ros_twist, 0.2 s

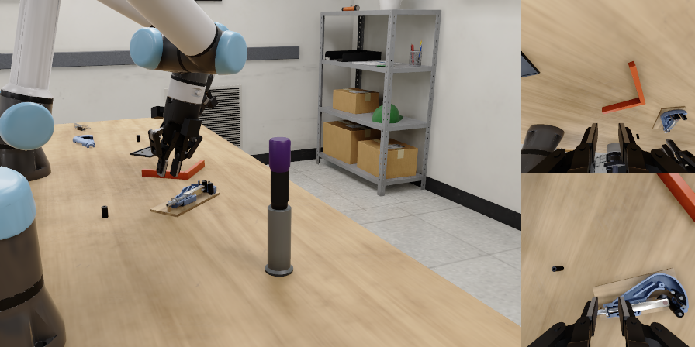R 381 24 855, -26 6 -96, 90 38 -22, 28. L 490 334 896, -50 -29 -82, 50 -87 0, 28. Camera 148 -1066 1163, 37 89 -29, 92 -38 0

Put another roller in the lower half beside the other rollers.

right_twist: {linear: {x: -0.112, y: -0.006, z: 0.002}, angular: {x: -0.59, y: -0.21, z: -0.23}}
right_gripper: {position: 0.028}
left_twist: {linear: {x: 0.000, y: 0.000, z: 0.000}, angular: {x: 0.00, y: 0.00, z: 0.00}}
left_gripper: {position: 0.028}
